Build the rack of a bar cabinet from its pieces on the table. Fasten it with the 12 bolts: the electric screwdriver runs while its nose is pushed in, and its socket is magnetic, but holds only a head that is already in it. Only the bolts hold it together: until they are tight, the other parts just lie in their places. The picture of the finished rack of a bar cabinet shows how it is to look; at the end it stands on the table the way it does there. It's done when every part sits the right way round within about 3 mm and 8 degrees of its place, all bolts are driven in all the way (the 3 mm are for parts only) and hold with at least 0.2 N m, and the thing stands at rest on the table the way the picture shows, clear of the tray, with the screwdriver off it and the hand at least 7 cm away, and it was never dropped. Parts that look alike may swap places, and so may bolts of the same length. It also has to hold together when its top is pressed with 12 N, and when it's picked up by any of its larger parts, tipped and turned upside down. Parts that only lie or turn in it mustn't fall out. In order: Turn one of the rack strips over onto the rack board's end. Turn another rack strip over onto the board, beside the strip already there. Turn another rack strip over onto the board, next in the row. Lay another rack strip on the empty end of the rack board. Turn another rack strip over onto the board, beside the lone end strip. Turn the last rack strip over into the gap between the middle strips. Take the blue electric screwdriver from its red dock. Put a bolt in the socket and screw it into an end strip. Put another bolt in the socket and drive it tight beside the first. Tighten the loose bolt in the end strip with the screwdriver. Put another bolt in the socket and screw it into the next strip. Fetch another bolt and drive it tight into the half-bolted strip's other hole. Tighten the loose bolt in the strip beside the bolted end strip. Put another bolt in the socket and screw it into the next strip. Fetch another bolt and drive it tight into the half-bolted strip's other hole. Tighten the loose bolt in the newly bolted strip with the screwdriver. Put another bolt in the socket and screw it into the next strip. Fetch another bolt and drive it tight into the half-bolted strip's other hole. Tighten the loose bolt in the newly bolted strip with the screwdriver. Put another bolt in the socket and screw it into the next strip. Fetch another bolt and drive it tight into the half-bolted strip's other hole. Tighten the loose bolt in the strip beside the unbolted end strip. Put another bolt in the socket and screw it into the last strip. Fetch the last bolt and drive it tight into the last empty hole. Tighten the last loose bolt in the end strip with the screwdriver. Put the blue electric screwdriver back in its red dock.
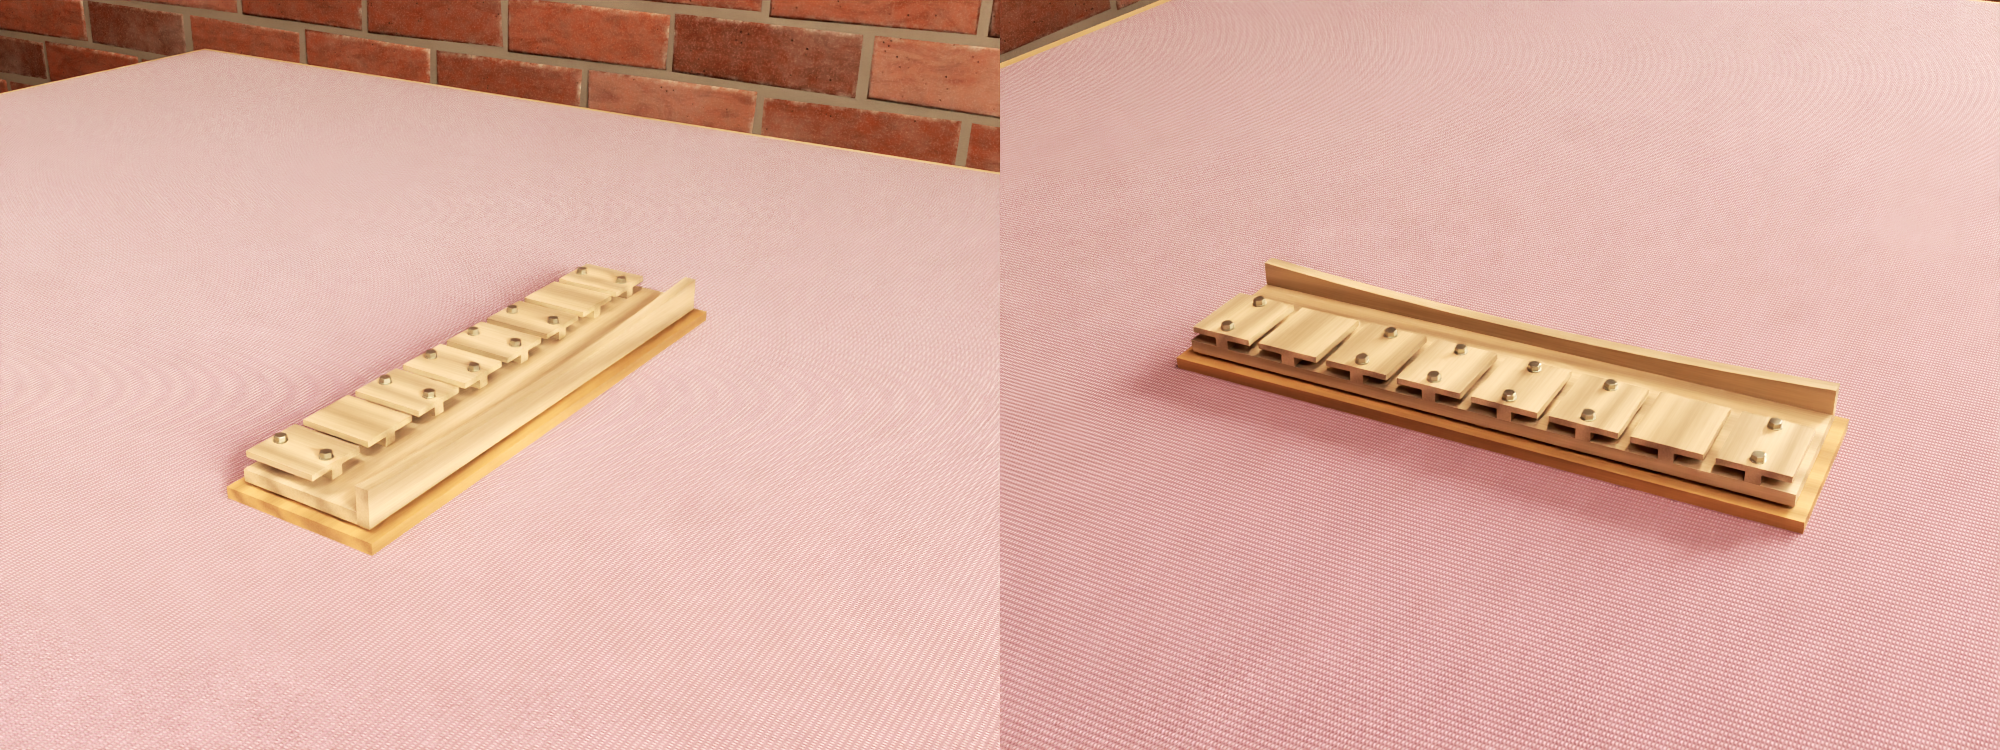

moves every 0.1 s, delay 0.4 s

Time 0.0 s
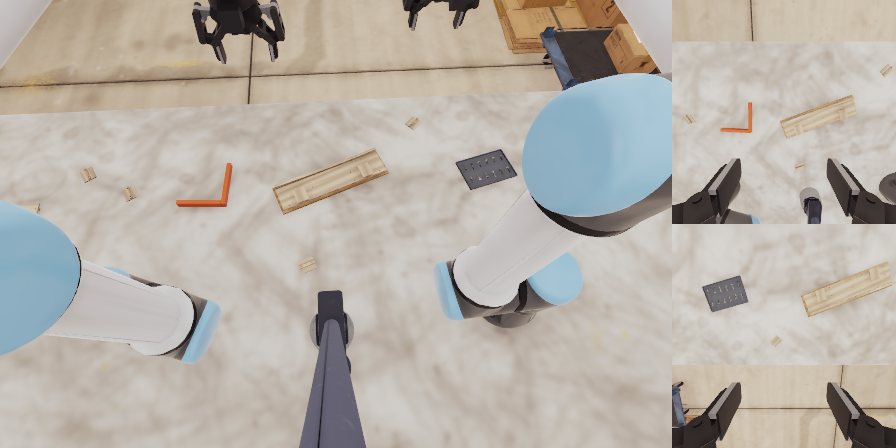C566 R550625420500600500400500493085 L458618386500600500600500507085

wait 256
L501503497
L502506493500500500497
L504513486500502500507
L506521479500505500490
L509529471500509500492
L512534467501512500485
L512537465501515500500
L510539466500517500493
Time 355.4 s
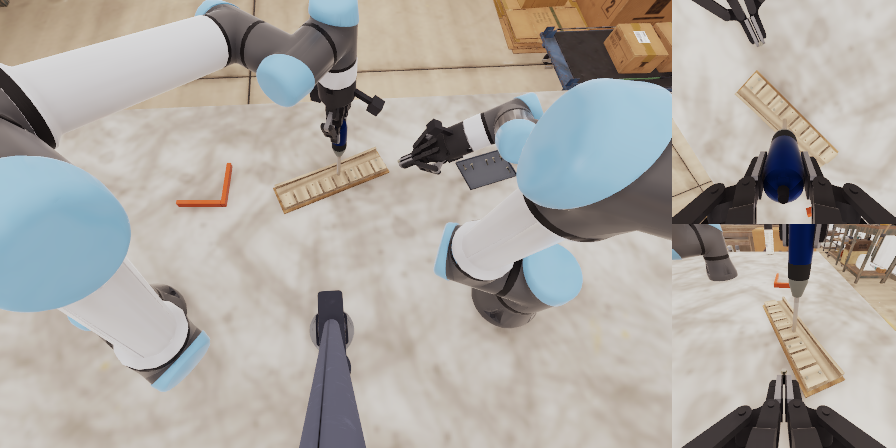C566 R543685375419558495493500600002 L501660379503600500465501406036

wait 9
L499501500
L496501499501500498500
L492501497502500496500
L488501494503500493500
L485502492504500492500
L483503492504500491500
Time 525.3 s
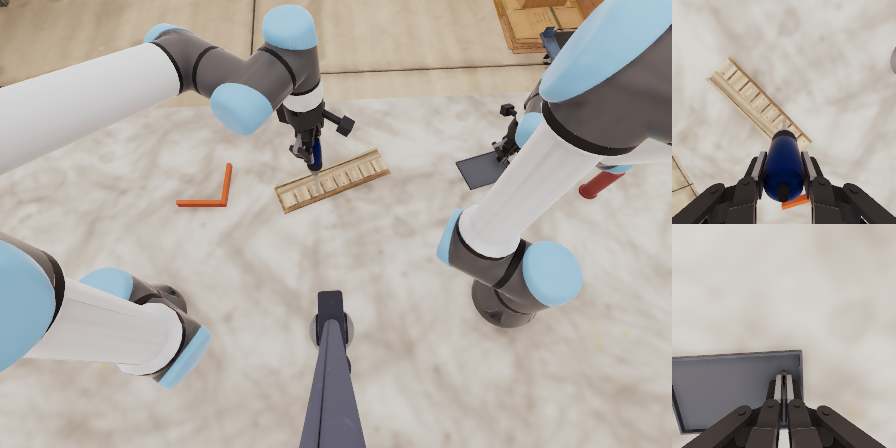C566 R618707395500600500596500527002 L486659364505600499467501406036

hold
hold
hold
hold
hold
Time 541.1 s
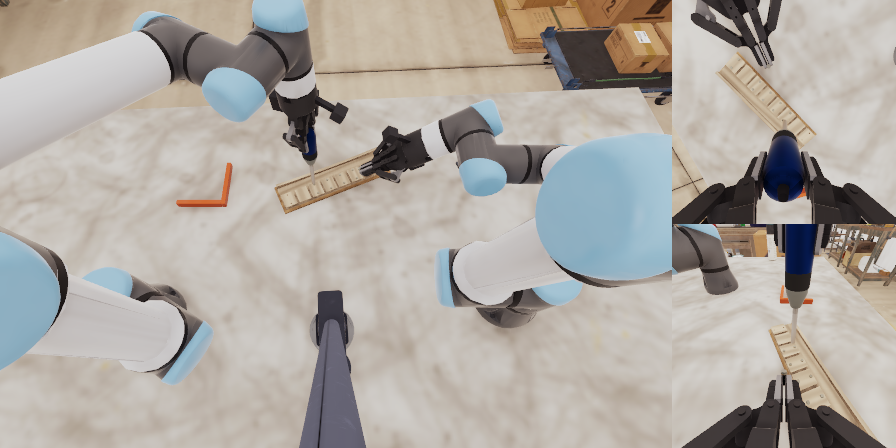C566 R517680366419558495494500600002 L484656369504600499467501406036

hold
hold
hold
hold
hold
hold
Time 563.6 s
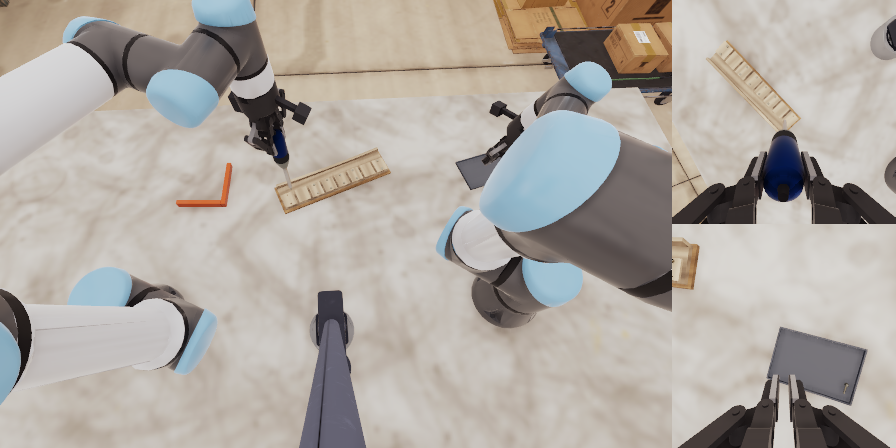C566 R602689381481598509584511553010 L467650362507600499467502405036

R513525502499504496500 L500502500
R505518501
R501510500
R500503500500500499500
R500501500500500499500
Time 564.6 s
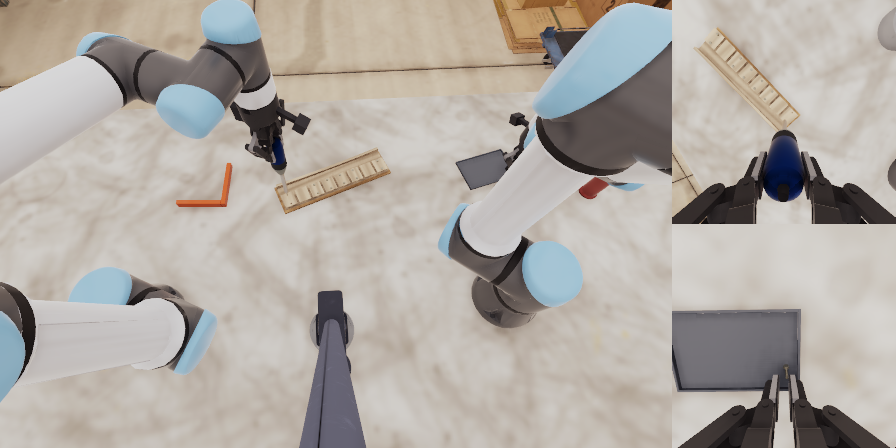C566 R622705385500600500595500531010 L466655362505600500467501406036

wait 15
R500501500 L500500500
R500503500 L500501500
R500504500 L500502500
R500503500 L500501500
R499502500 L500501500
R499502500 L500501500
R499502500
hold
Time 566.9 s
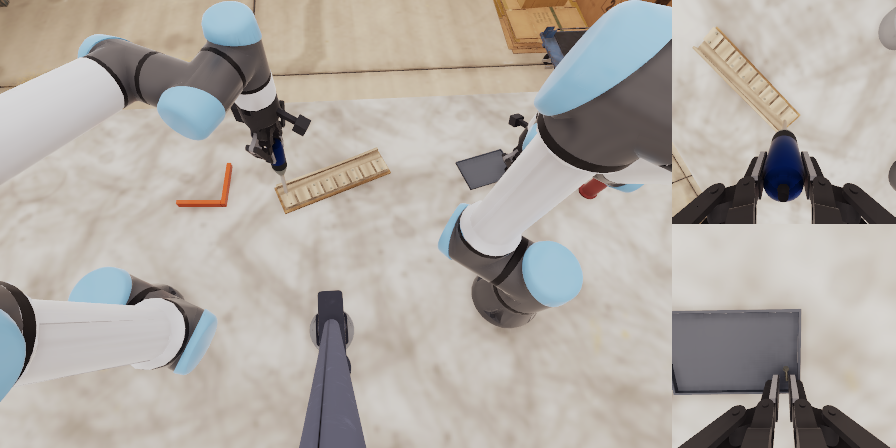C566 R622706385500600500595500531010 L466656362505600500467501406036

R499501500 L500499500
hold
R500501500
R500501500
R500502500
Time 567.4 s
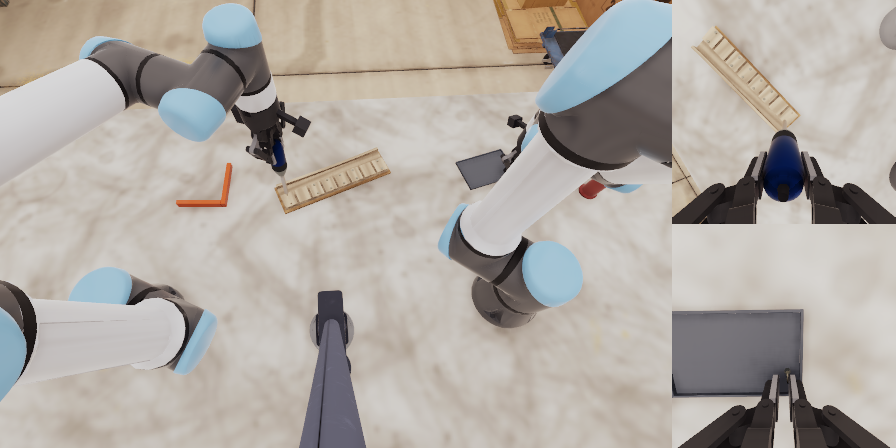C566 R622707385500600500595500531010 L466657362505600500467501406036

hold
hold
hold
hold
hold
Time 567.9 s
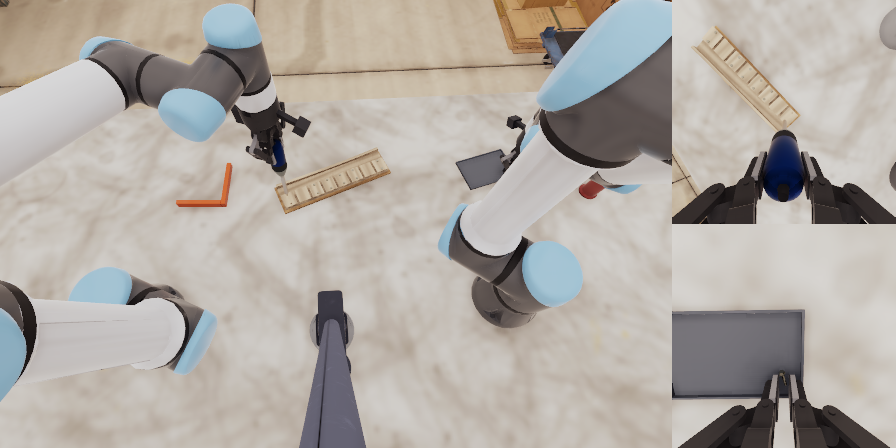C566 R622707385500600500595500531010 L466657362505600500467501406036

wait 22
R500501500 L500500500
L500501500
L500501500
R500502499 L501501500
L501501500
L500502500
hold
L500501499
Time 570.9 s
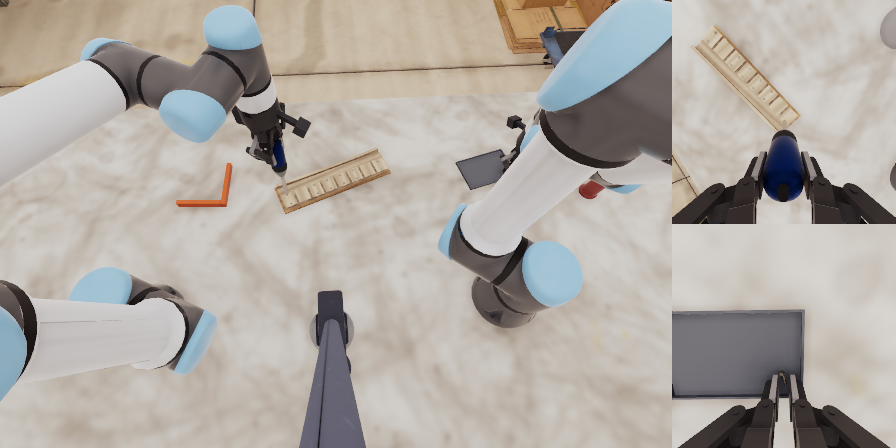C566 R622707385500600500595500531010 L466658362505600500467501406036

hold
hold
hold
hold
hold
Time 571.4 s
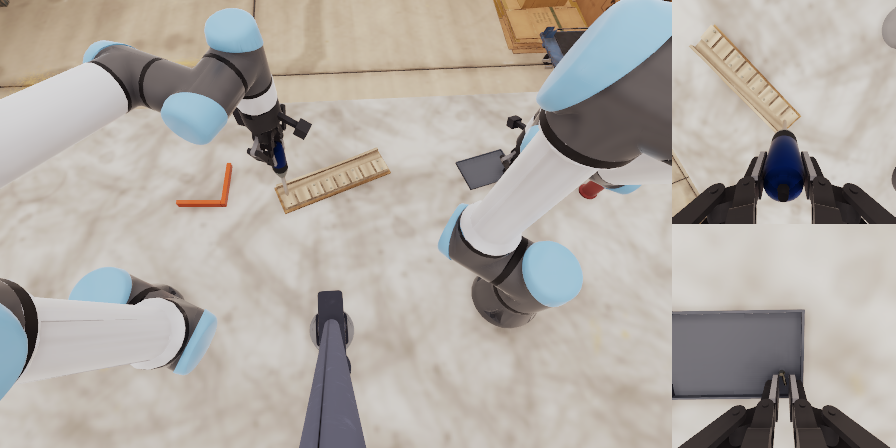C566 R622707385500600500595500531010 L466659362505600500467501406036

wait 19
R500502499500500500495
R500502499500500500495
R500502500499500500495 L500500501
hold
L500500500
hold
hold
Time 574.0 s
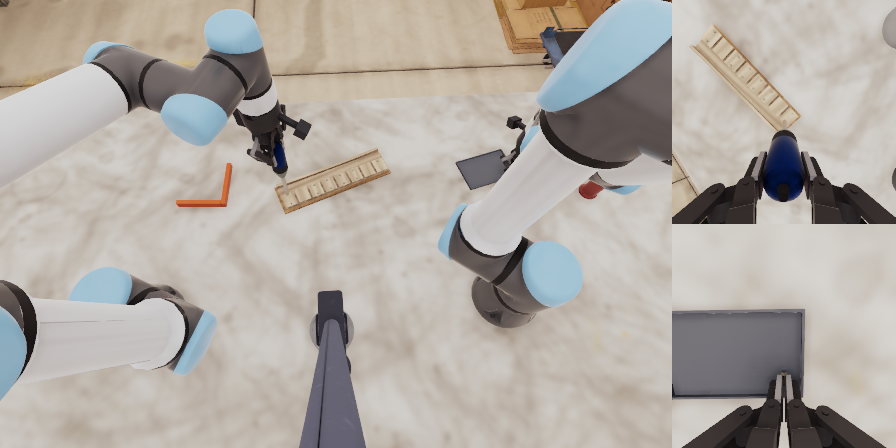C566 R622707385500600500595500531001 L466659362505600500467502406036

hold
hold
hold
hold
hold
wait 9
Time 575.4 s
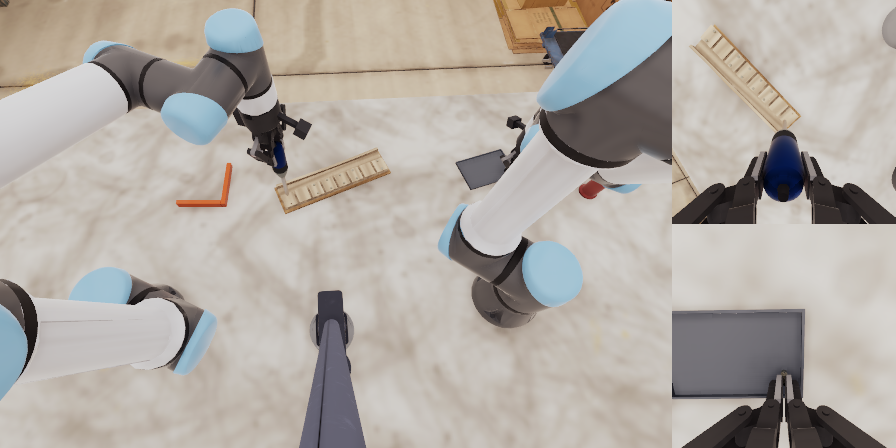C566 R622707385500600500595500531002 L466659362505600500467502406036

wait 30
L500501500
hold
hold
hold
hold
hold
hold
hold
hold
hold
hold
hold
hold
hold
hold
hold
hold
hold
hold
hold
hold
hold
hold
hold
hold
R500501500
R500497499 L500502499
R499492499 L500504499
R495483499502498501500 L500504500
R488477498503495503500 L500505500
R475477496504492506500
R463480493504489508500
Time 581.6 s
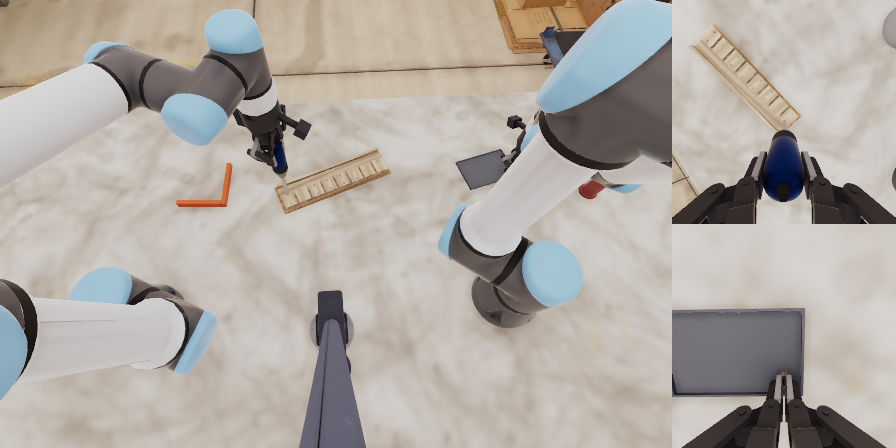C566 R622706384500600500595500531002 L466659362505600500467502406036

R458484491505486509500 L500503500
R456489490506485510500
R455492489507484511500
R455492490508484512500
R455492490507483513500
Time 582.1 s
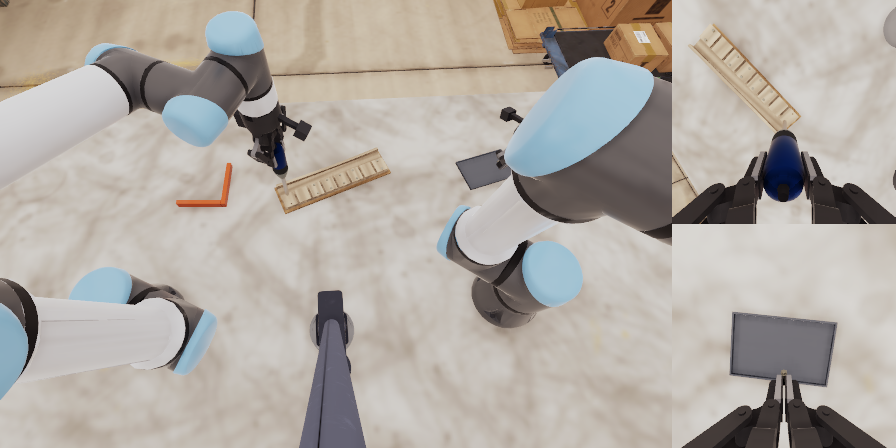C566 R609695382491599506589506545002 L466660362505600500467502406036

R455492489507482513500 L500504500
R455493489508482513500
R454492490508481514500
R453491489508481514500
R453490488508482514500
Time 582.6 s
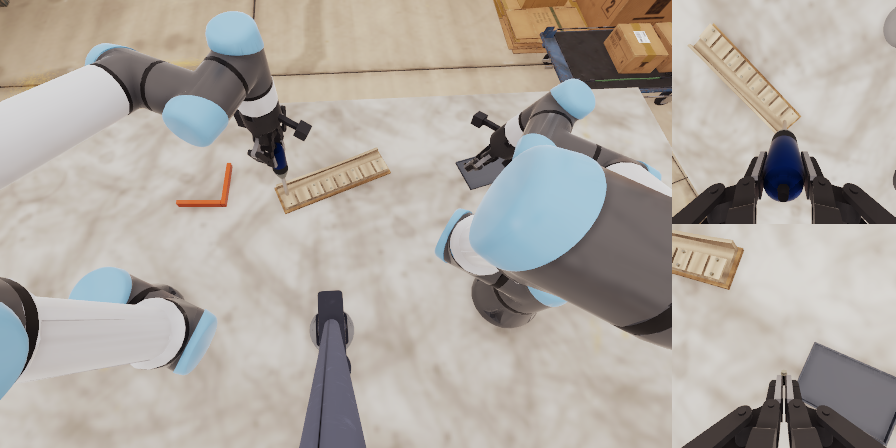C566 R584690376468594513569514571002 L466660362505600500467501406036

R453491489508482513500 L500504500
R453492490508482513500
R455494490507483512500
R455494490507484512500 L500503499
R456493489507485511500
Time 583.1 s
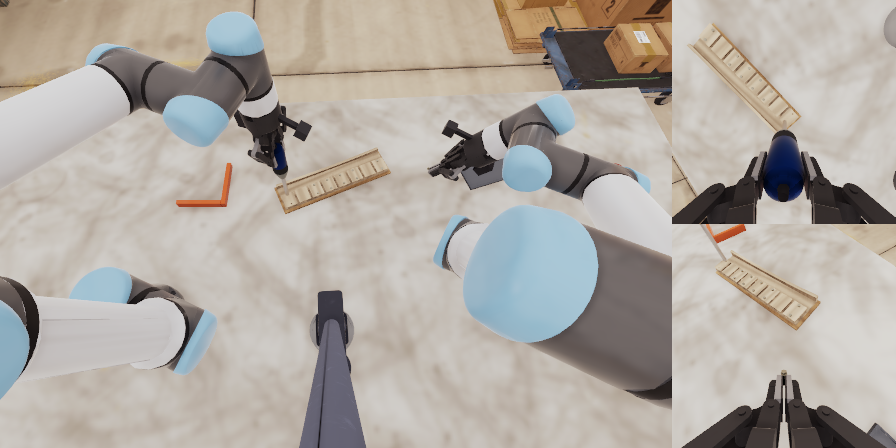C566 R559686369443581511537514592002 L466660362505600500467501406036

R457493488506487510500
R460494490505489509500 L500504500
R467495492504492507500 L500503500
R476496494503495505500 L500501500
R486497497501497504500 L500499500
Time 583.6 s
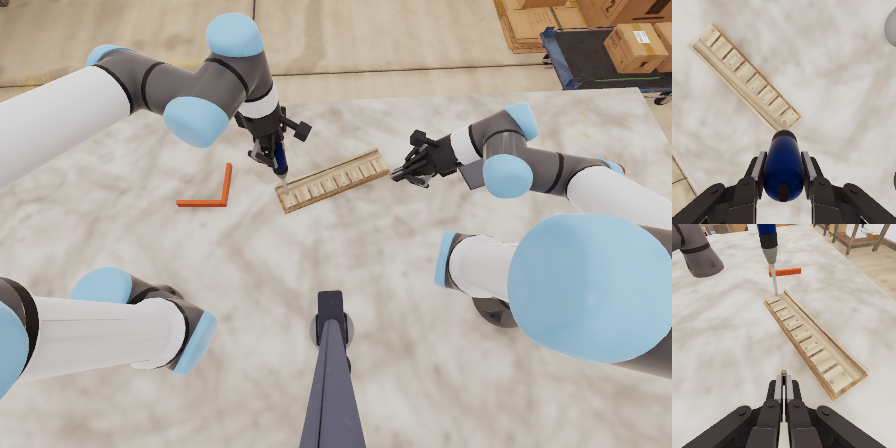C566 R534682363426568500505505600002 L466660362505600500467502406036

R494499499
R498500500
L500501499
hold
R500500500501500500500
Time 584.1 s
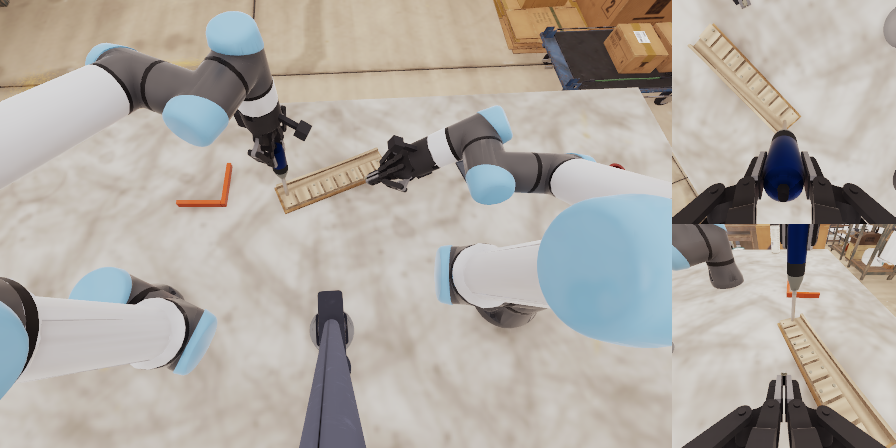C566 R521680360421561495494500600002 L466660362505600500467501406036

hold
L500501500
hold
hold
hold
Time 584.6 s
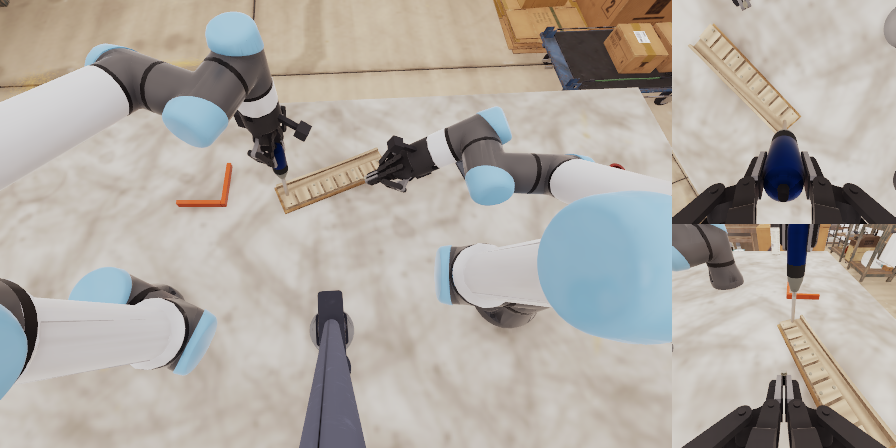C566 R520680360421561495493500600002 L466660362505600500467502406036

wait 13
L497501499500500499500
L494502497501500497500
L489502495502500494500
L485502494503500492500
L484502493503500491500
L484503492504500491500
L484504491504500491500
L484504492504500491500
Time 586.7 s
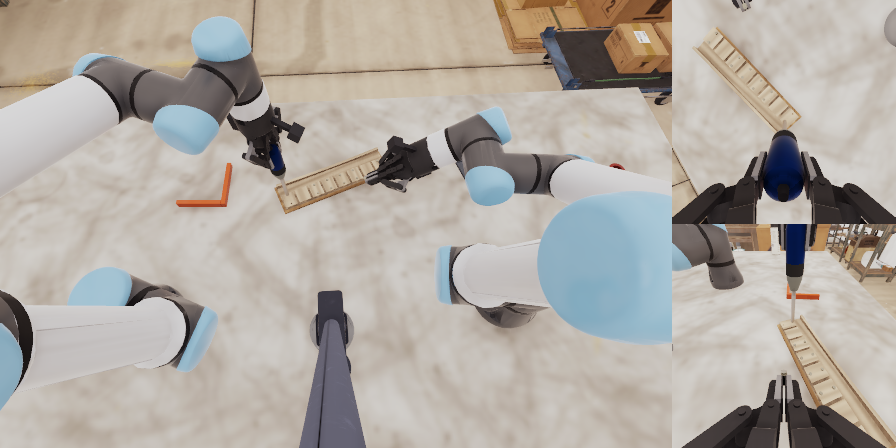C566 R520680359421561495493500600002 L463660361511599503467506406036

L485504493503500491500
L485505493503500491500
L487505493503500492500
L489504495503500493500
L492500497501500496500
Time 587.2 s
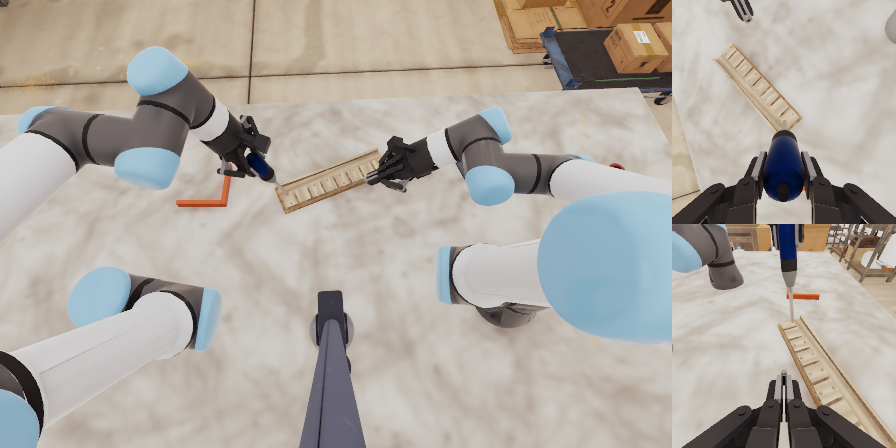C566 R520680360421561495493500600002 L454661357531594512470521407036

L495495498
L499487499
L504479499499501499500
L515477500
L527477502498501498500
